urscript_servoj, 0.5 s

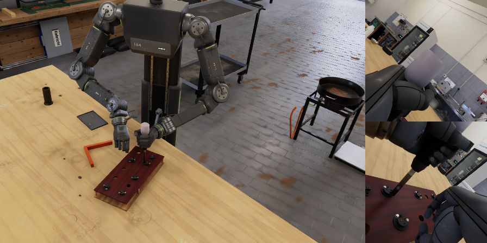R joints 31 23 -66 93 3 -44 46, 506 18 846, 22 13 -97, 84 49 26, 3, tips 14 28 91, 16 50 92, 6 37 62, -8 33 55, -18 33 50. L joints 13 29 -50 90 -106 -29 -138, 535 56 958, 50 -86 7, -85 -50 -14, 0, tips 29 -55 86, 17 -31 59, 5 -29 58, -7 -26 55, -18 -25 53. Torso joints 818. Base. Camera 1541 431 1787, -81 -14 -57, -22 97 8
servoj([0.5396, 0.3987, -1.1604, 1.6281, 0.0485, -0.7750, 0.7952]) # right
rq_move(246) # right
set_thumb([0.014, 0.028, 0.091]) # right
set_index([0.016, 0.050, 0.092]) # right
set_middle([0.006, 0.037, 0.062]) # right
set_ring([-0.008, 0.033, 0.055]) # right
set_little([-0.018, 0.033, 0.050]) # right
servoj([0.2332, 0.5067, -0.8762, 1.5641, -1.8438, -0.5041, -2.4093]) # left
rq_move(255) # left
set_thumb([0.029, -0.055, 0.086]) # left
set_index([0.017, -0.031, 0.059]) # left
set_middle([0.005, -0.029, 0.058]) # left
set_ring([-0.007, -0.026, 0.055]) # left
set_little([-0.018, -0.025, 0.053]) # left
set_torso([0.818])
set_base([0.000, 0.000, 0.0000])

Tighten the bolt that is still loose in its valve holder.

servoj([0.5411, 0.3976, -1.1606, 1.6248, 0.0507, -0.7736, 0.7944]) # right
set_thumb([0.014, 0.028, 0.090]) # right
set_index([0.016, 0.050, 0.091]) # right
set_ring([-0.008, 0.034, 0.055]) # right
servoj([0.2375, 0.5016, -0.8849, 1.5472, -1.8525, -0.5096, -2.3975]) # left
set_thumb([0.027, -0.059, 0.083]) # left
set_index([0.018, -0.040, 0.046]) # left
set_middle([0.004, -0.037, 0.048]) # left
set_ring([-0.008, -0.035, 0.044]) # left
set_little([-0.017, -0.033, 0.038]) # left
set_base([0.000, 0.000, 0.0002])
